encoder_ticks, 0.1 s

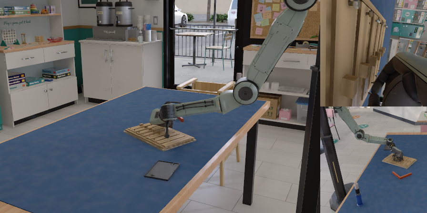R joints 23 19 57 -68 -61 23, 515 -409 35, -53 -66 -53, 78 -62 0, 0, tips 22 46 128, 25 66 130, 8 53 84, -13 49 75. Torso joints 705. Base. Camera 757 1294 637, -12 -95 -28, -99 12 -1
2306,2265,2701,1270,1355,2305,0,22,46,128,25,66,130,8,53,84,-13,49,75,705,0,0,2048

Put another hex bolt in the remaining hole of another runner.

2305,2266,2697,1269,1355,2309,0,22,48,128,25,65,130,8,52,84,-13,49,74,705,0,0,2048
